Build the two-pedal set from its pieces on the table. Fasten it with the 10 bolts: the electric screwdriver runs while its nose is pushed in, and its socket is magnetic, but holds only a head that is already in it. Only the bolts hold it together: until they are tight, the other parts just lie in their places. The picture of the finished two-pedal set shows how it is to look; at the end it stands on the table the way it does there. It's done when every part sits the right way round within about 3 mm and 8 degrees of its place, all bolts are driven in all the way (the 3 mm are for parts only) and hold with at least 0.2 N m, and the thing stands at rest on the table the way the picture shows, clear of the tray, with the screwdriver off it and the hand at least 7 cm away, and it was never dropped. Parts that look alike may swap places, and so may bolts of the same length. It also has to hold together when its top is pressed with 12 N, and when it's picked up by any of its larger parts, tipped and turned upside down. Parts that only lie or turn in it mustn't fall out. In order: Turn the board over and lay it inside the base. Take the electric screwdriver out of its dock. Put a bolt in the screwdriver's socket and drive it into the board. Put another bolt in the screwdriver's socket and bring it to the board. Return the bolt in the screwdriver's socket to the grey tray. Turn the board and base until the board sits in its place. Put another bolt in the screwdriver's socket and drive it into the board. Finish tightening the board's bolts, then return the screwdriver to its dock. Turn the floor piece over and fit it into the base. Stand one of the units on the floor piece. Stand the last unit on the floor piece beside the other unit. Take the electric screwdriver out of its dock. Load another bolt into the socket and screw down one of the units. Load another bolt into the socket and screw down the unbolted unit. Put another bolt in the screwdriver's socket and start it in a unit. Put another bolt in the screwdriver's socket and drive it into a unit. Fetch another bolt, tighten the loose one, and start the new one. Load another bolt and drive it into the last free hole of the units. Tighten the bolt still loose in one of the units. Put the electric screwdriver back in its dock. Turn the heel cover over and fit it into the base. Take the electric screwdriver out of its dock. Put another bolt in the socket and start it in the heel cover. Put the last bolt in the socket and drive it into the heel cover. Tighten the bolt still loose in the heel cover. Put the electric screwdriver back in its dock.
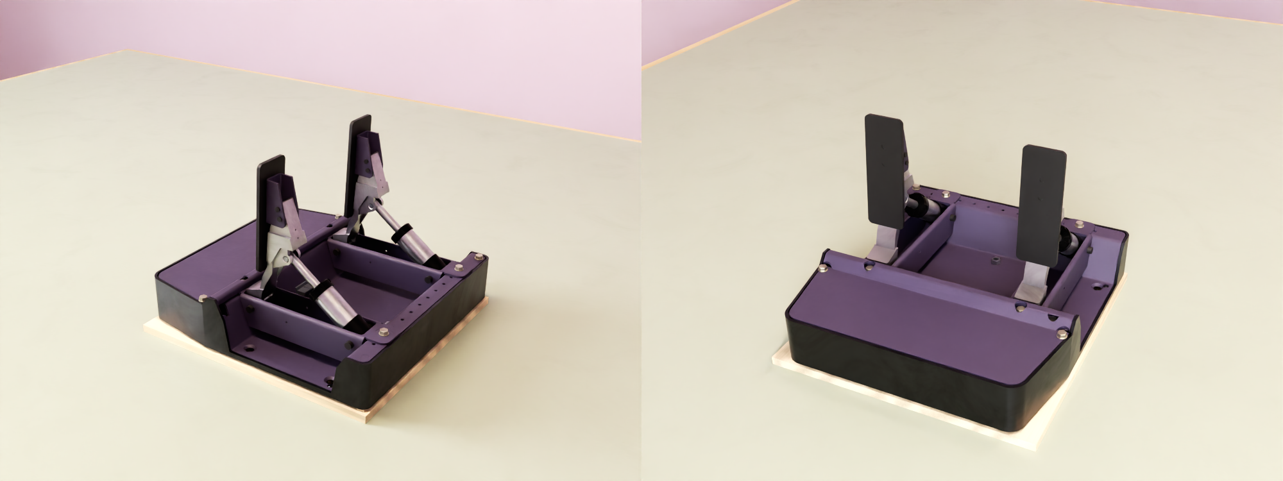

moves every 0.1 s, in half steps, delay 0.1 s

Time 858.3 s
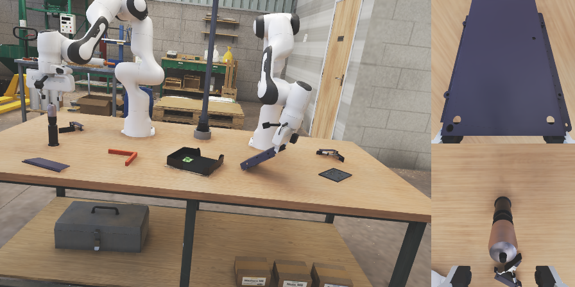C517 R319580604500600499400500501060e382470686 L575602578487599510551499586074e565474657

L479488512492502488500
R502500499 L477486512490502489500
L479486514488500489500
R500500500 L476482515487500488500
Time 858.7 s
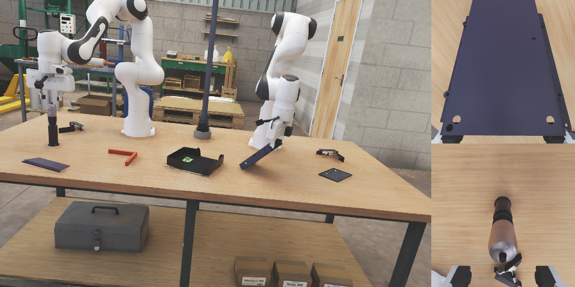C517 R319580604500600499400500501060e382470686 L571599579497600505551498586075e587471664

L464476523484500478500
L453472529479500469500
L447474531476500466500
L452480527479502469500
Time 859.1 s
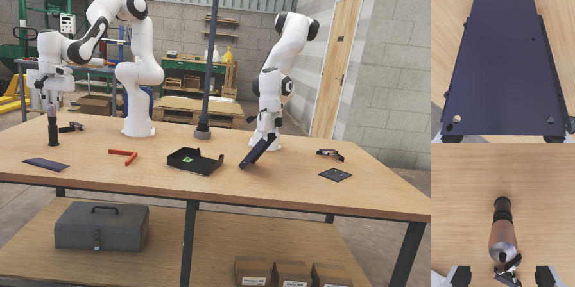C517 R319580604500600499400500501060e382470686 L563593585517598492551498586075e592470672

L467490520485502480500
L479496514490500489500
L484498508493500492500e478496510
L484498508493500492500e460494514
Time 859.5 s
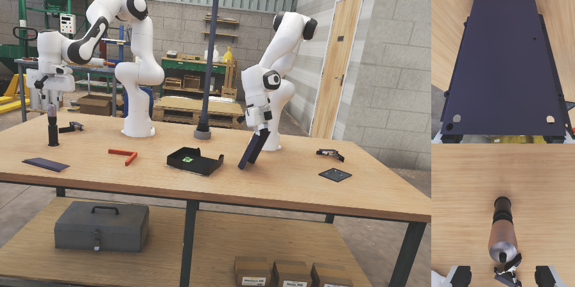C517 R319580604500600499400500501060e382470686 L556590589532593482551499586075e591470675

L484498508493500492500e452494519
L484498508493500492500e448496522
L484500508493500492500e443498524
L482498508493500492500e442500527
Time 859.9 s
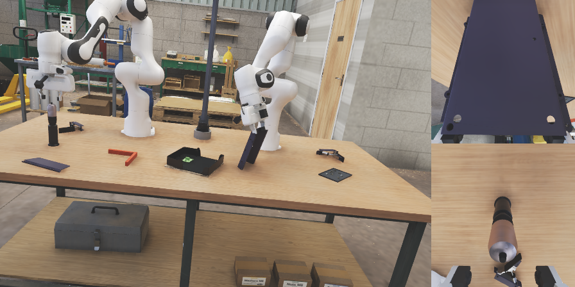C517 R319580604500600499400500501060e382470687 L554589590537590478551499586075e582469679

L482500508493500492500e440502527
L482498508492500490500e440506529
L482498508492500490500e443508530
L482498510493500492500e447510531
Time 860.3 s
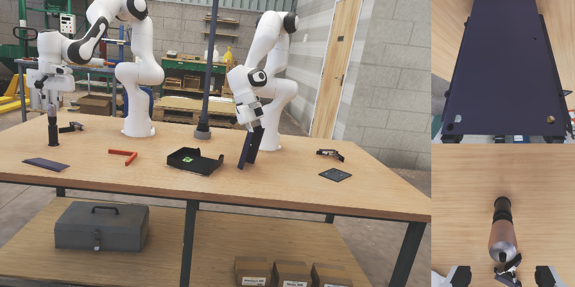C517 R319580604499600499400500501060e382470687 L550588592545585474551499586075e570469685

L482498510493500492500e454512531
L482494510492500490500e457512534
L479486512491502486500e459516542
L481474511494502487500e465518552
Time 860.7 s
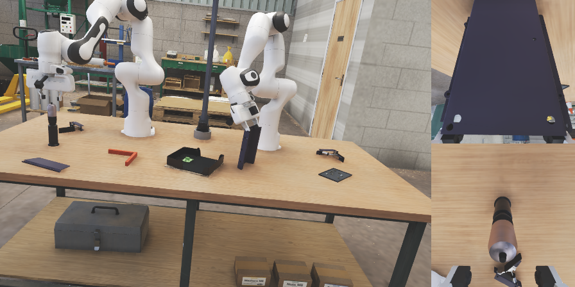C517 R319580604499600499400499501060e382470687 L546588595552580470551500586075e559471692

L488464508495500493500e475518557
L495464504e486516551
L498470501
L499480498e494508525
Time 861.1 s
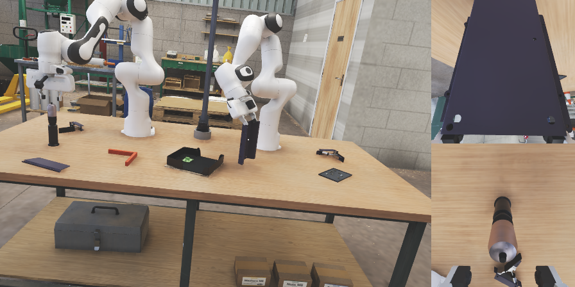C517 R319580604500600499400500501060e382470686 L544582596555577468551500586075e554475702

L499490498
hold
L500498500
hold
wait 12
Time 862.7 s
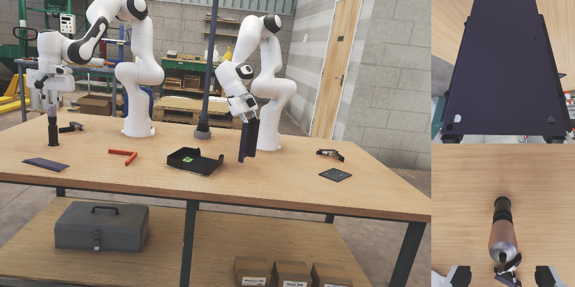C517 R319580604499600499400500501060e382470686 L544580596555577467551500586075e553476705

hold
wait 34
R502498499500500500488 L498494501
R509494497502500499500 L497486499
R521490495504500499500 L493474498500504500500
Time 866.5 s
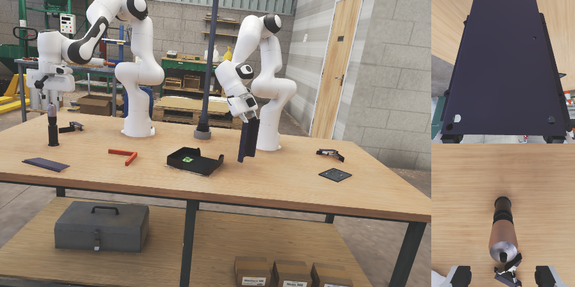C517 R319580604500600499400500501060e382470687 L544579596555577467551500586075e553476705

R538486489507502495500 L484462497503510501500
R554484485512504492500 L475452494505516502500
R571484479516506490500 L468454488506522504500
R579488479519508489500 L465460485508528506500
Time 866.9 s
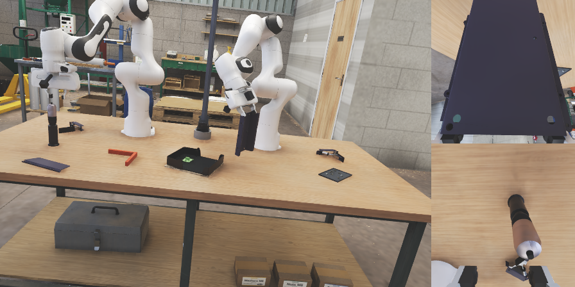C517 R329577602504600506400503503048e383470688 L540571595551578465558498581075e556477709

R583494477521506488500 L461468484509532507500
R583498477521506488500 L458476483507534508500
R582500480522508490500 L456484483505536507500
R584502479522508490500 L456486483504536505500
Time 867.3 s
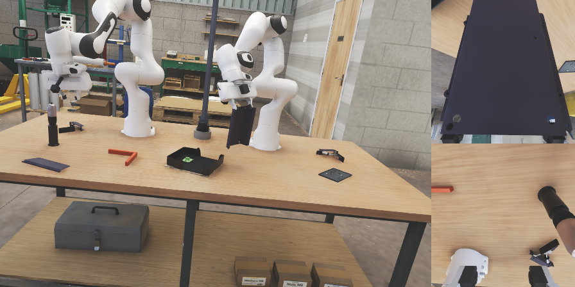C517 R346576597512597520401510510048e384470684 L532565591538583459577497564075e561475709

R586504479523506488500 L454488484504536505500
R585502477523506488500 L454492484504536505500
R586504479523506488500 L454494484502536506500
R588504478522506490500 L452494485502536506500
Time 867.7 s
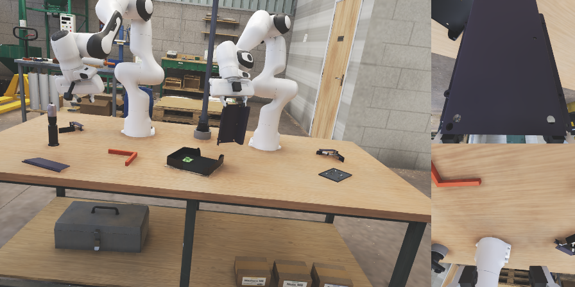C517 R364576593520592535403514517048e388470675 L522564588523585453591498541075e564473705

R588506478522508490500 L452498485501536504500
R588506478524508490500 L452500483499536504500
R586506481524506490500 L454500482498536505500
R586504479524506490500 L454500482497536503500
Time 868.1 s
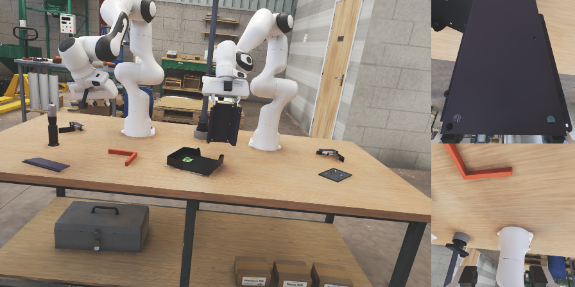C517 R380577589527584547404517525048e393471664 L513564585509586450598500518075e566471698

R583504477524506490500 L454500484495536504500
R583504476525506491500 L455500486495536504500
R584506475523506492500 L455502486492536503500
R583506476523506492500 L455504486492536503500
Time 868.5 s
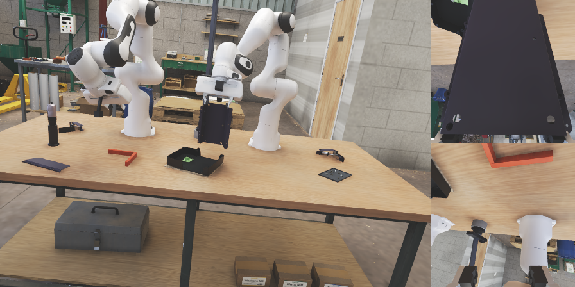C517 R401578584534572561407517532048e399474652 L502564581490584446599503487075e567470689

R583506477525504491500 L454506484491536503500
R583504477525504491500 L454506484491534503500
R583504477525506491500 L459508487491530503500
R584502479525506491500 L464508489492526503500
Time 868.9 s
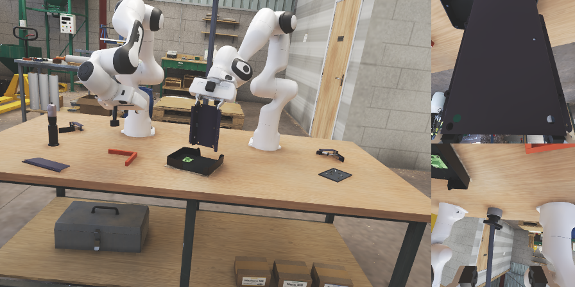C517 R419579579540558571409515538048e405480641 L492565577475580445592502461075e566470678

R584504479525504491500 L476506491494520502500
R584504479525504491500 L485502494496512501500
R583506477525504491500 L493502498498506501500
R583506477525504493500e530550453
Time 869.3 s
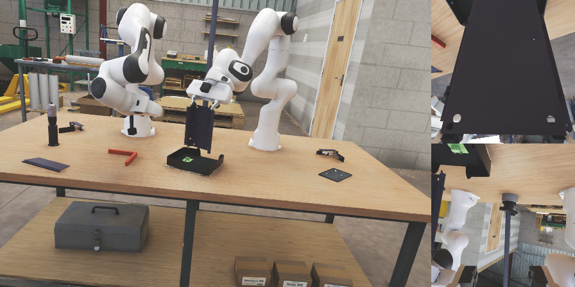C517 R437580575545543579411512544048e411488631 L488566576467577445586501450075e566470670

R583506477525504493500
R583504477525504493500
R581506476525504493500
R584508475525502491500
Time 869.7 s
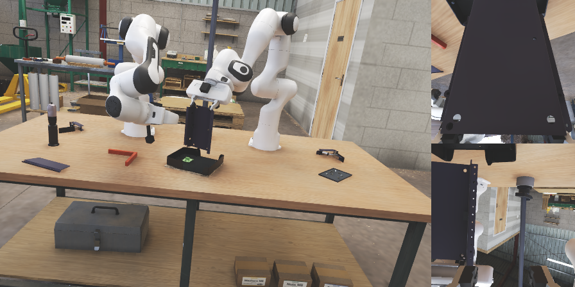C517 R455580570547526584412507547048e417499621 L487567576467577445586501449075e566471669

R583510476525502491500
R579512477525504493500
R571510478523504494500
R559506480520502495500
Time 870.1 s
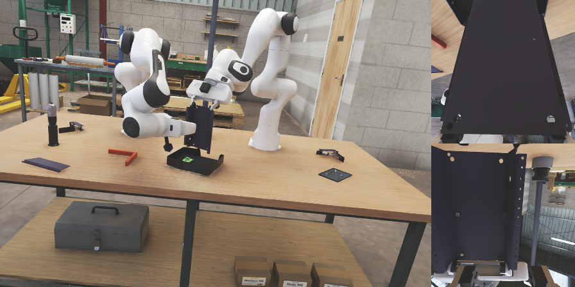C517 R472582566549509587413502549048e420513613 L487567576467577445586501449075e566471669

R542504486513502495500
R525504491508502497500
R511502496504502499500
R504500499
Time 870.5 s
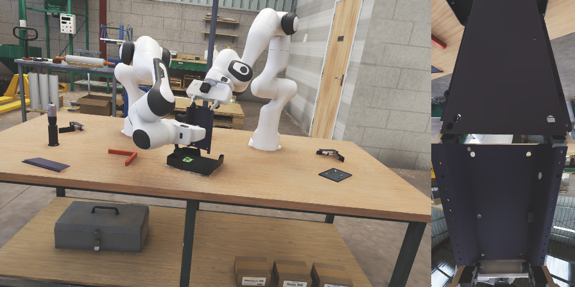C517 R480583563549501587413500549048e422523609 L487567576467577445586501449075e566471669

hold
hold
hold
hold
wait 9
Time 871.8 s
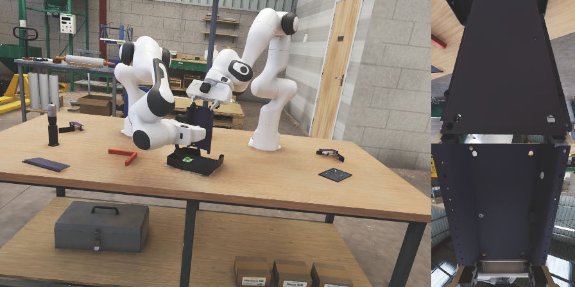C517 R480583563550500587413500550048e422523609 L487567576467577445586501449075e566471669

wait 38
R501500502
R505502509
R513502519500502500500
R519500531502502499500
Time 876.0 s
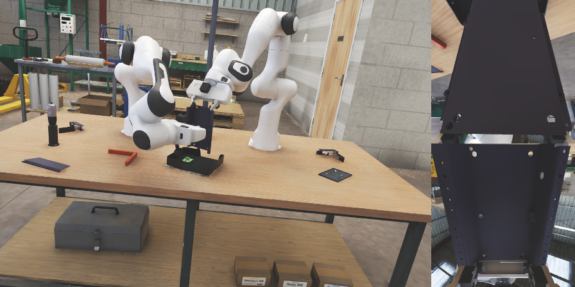C517 R480583564550500587413500550048e422522609 L487567576467577445586501449075e566471669

R523498541
R525500546e521466523
R526500544499500498500
R521502537
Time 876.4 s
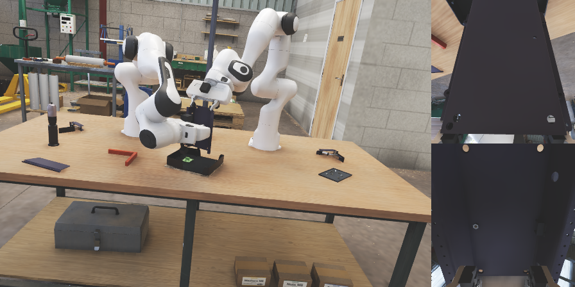C517 R485583572551499586414500551048e425516613 L487567576467577445586501449075e566471669

R514502527
R511500519
R509498514
R505498509
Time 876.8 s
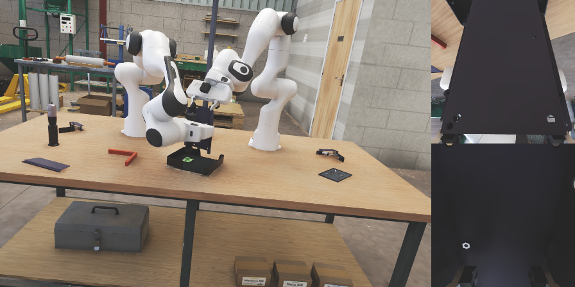C517 R489584579551499586414501551048e427512616 L487567576467577445586501449075e566471669

R504500505
hold
R500500500500500500526
hold
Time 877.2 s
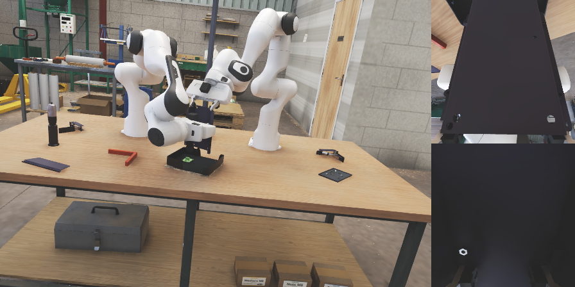C517 R490584580551499586414501551048e427511617 L487567576467577445586501449075e566471669

hold
hold
hold
hold
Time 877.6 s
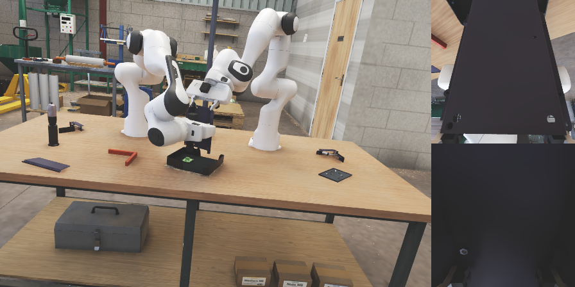C517 R490583580551499586414501551061e427511617 L487567576467577445586501449075e566471669

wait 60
L500500500500500500497
hold
hold
L500500500500500500497
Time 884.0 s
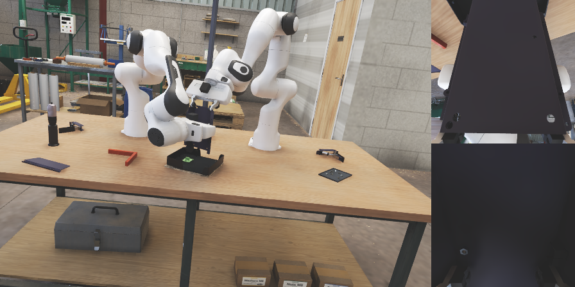C517 R490584580551499586414500551062e427511617 L487567576467577445586502449073e566471669

L502500499500500500497
L500500500500500500497
L500500500500500500497
L498500501500500500497
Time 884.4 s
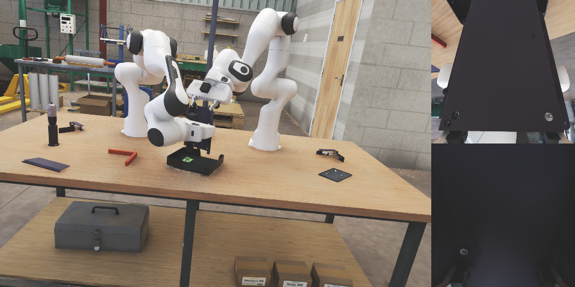C517 R490584580551499586414500551062e427511617 L487566576467577445586502449065e566471669

L500500500500500500497
L500500500500500500497
L500500500500500500497
L500500500500500500497
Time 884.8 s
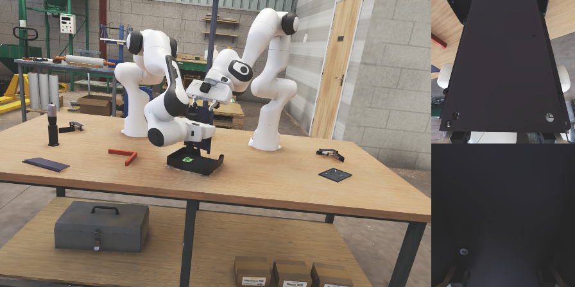C517 R490584580551499586414500551062e427511617 L487566576467577445586502449059e566471669

L500500500500500500497
L500500500500500500497
L500500500500500500497
L500500500500500500497
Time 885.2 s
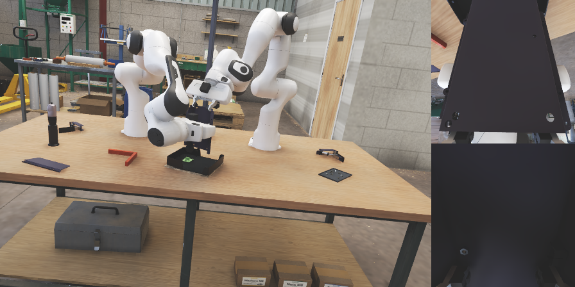C517 R490584580551499586414501551062e427511617 L487566576467577445586502449053e566471669

L500500500500500500497
hold
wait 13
L501498502
L503494503
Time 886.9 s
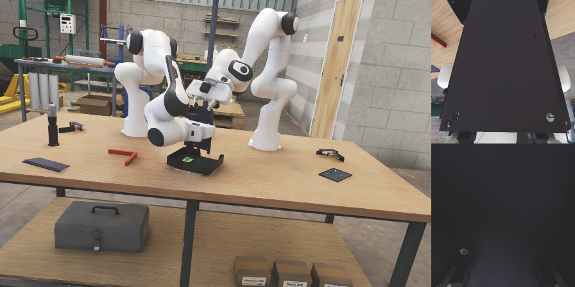C517 R490584580551499586414501551062e427511617 L487566576467577445586502449050e566471669

L506486511
L510476516
L515464524
L519454529
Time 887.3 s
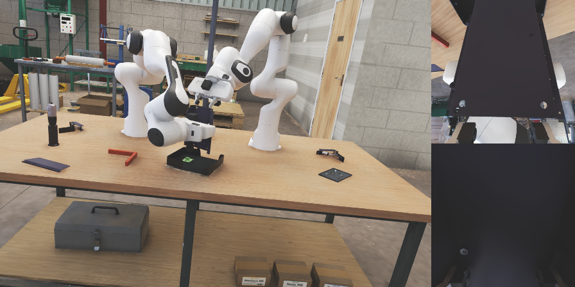C517 R490584580551499586414501551062e427511617 L489563578466577446586502449050e566470675

L517454530
L516462526
L511472519
L509482514
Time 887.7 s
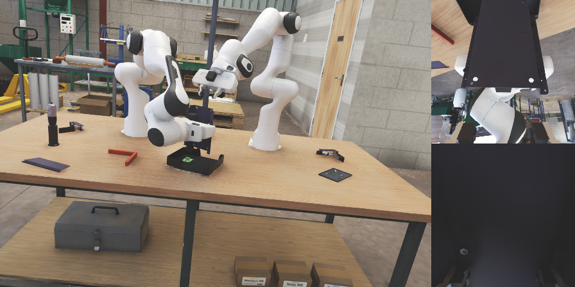C517 R490584580551499586414501551062e427511617 L492554584466577445586502449050e573469686

hold
hold
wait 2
L500498500
hold
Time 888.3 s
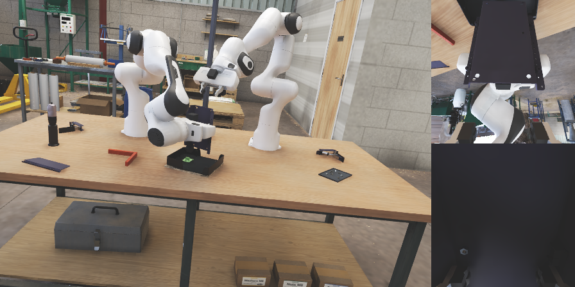C517 R490584580551499586414501551062e427511617 L493553585467577445586502449050e576469689

hold
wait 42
L502502499
R501500502496500501500 L512506498501500497500
R503504503491500505500 L526512495505500496500
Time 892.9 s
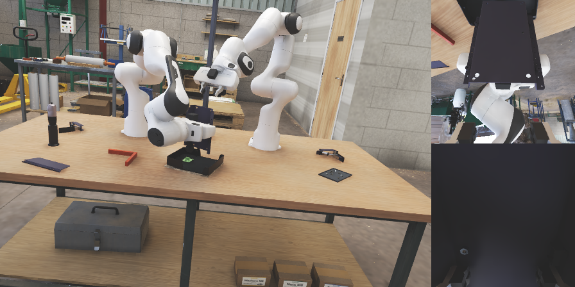C517 R490584580551499586414501551062e427511617 L494553585467577445586501449050e576469689

R505506507484500508500 L542518492509500495500
R505512509478500510500 L557526488513498494500
R508514510473498514500 L572532488516498490500
R508518510471498514500 L580538487518500490500
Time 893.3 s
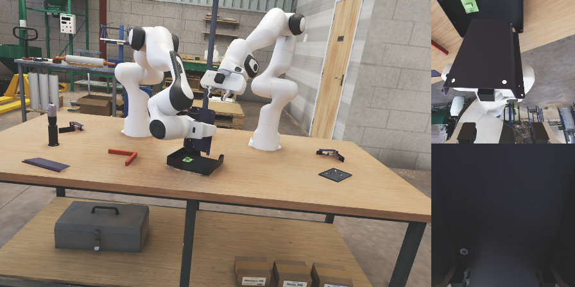C517 R491586581550514585414502551062e428507620 L504557583470582451587501450050e579469688

R510516509469498515500 L581538484518500490500
R505516509467500516500 L581538482519498489500
R507514508467498516500 L583540484519498487500
R505516507469498515500 L585542483517500488500
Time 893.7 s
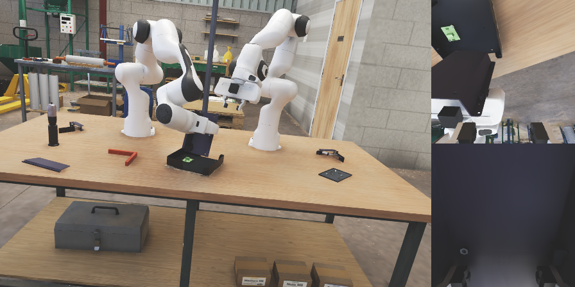C517 R492590583547538580413504549062e430499627 L521566580477590463587501450050e585469686

R505518507469498515500 L586540485518500490500
R505518507469498515500 L586538485519498489500
R507518508467496516500 L584536486517498488500
R506518506467496516500e513474542 L582534486517498488500
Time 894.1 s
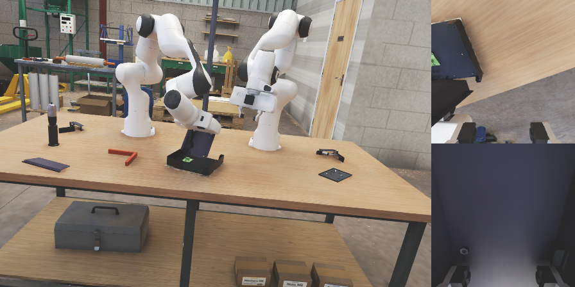C517 R493594585540559570412506546062e432493635 L540574577484596475587501450050e586469683

R506518506470498517500 L584534486517498488500
R505520507470498517500 L586534485518498490500
R502520506470496517500 L585536488518500490500
R502518506467496516500 L581534491517500488500
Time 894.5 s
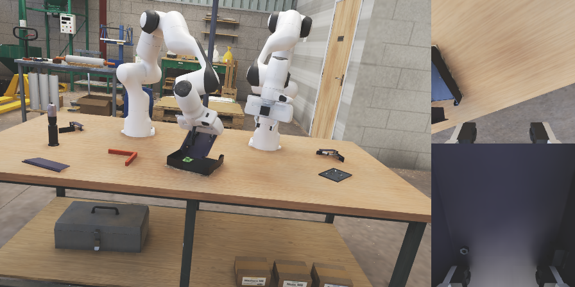C517 R494599586531578555410506543062e434488643 L558582574492599488587501450050e585469677

R501518504468496517500 L571534490515500488500
R503518501470496517500 L558528490512498492500
R503518501470496517500 L540520494509498495500
R501518502468496517500 L524510496505500496500
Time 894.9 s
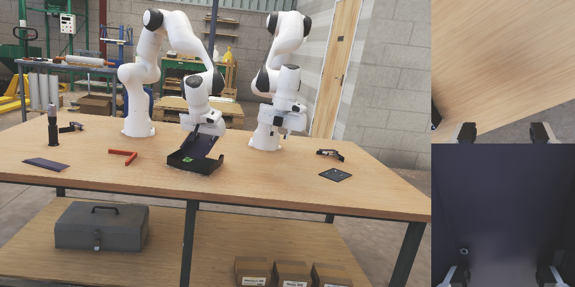C517 R495603587520591537408504539062e435485649 L572589572498600498587501451050e582470670

R503518501468496517500 L510504499
R503520501470496517500 L504500499
R503522501470496517500
R500526500474496516500
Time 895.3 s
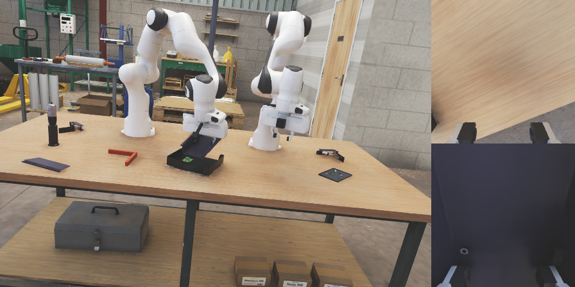C517 R495608587508598516407502536062e437484654 L574589572499600500587500450050e581470668

R501530502479498512500
R500530500484498508500
R501524502491498505500
R500516500
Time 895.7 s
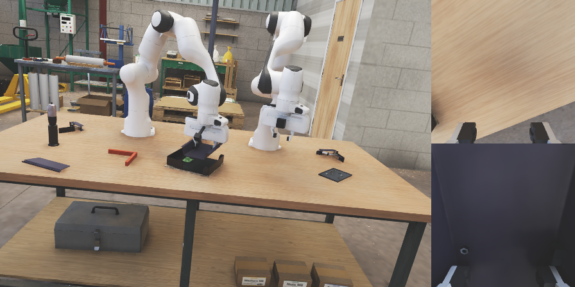C517 R495614588500600502406500534062e442486657 L574589572500600500587500450050e581470668

R498508501498500501500
R500500500
hold
hold
hold
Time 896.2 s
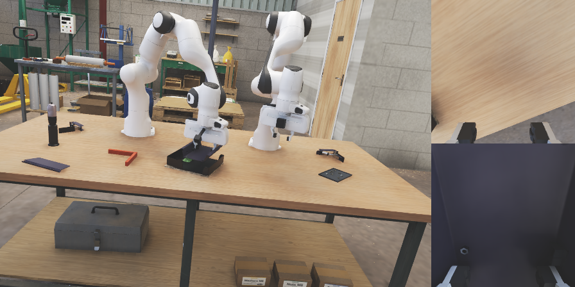C517 R495616588500600501406499534062e444487657 L574589572500600500587500450050e581470668

hold
hold
R500498500
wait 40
R499502498496500501500
R499508496494500502500
R496516495491500503500
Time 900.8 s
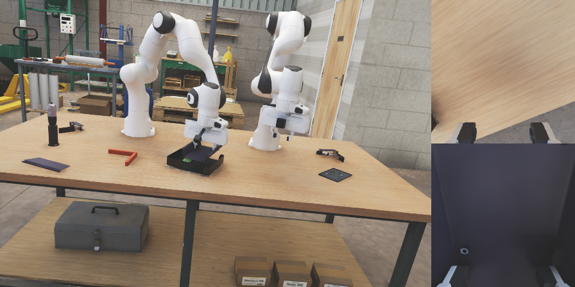C517 R495616587499600500406499534062e444487657 L574589572500600500587500450050e581470668

R497520492486500503500
R498522494486500503500
R496522495491500503500
R497520497
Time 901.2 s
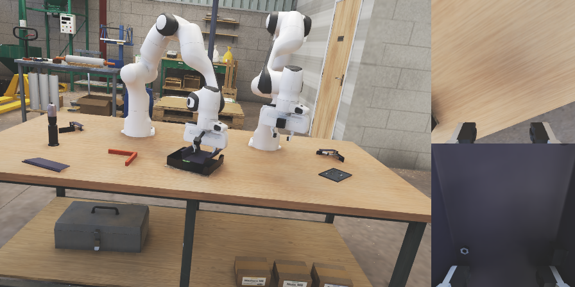C517 R495621586498600492406500534062e447490657 L574589572500600500587500450050e581470668

R500518500
R502514499
R502512499498500501500
R500508500
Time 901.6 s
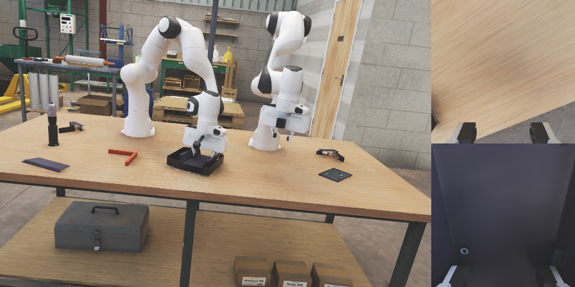C517 R494625586497600491406500534062e450493656 L574589572500600500587500450050e581470668

R499506503
R501502504
R502502506
R502500506
